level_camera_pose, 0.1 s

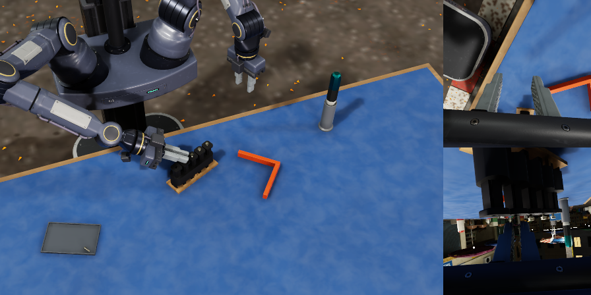R -91 1361 1090, 90 44 1, 0 -3 100, 8. L 85 1296 1320, 0 100 1, 70 0 -71, 38. Base. Camera 1469, 1 77 64, 100 -1 0
R477840522590544501500497600008 L521824580500600501570500429038 B500500500

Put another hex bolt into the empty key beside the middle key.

R477841522590543501500497600000 L521824580501600500570500429038
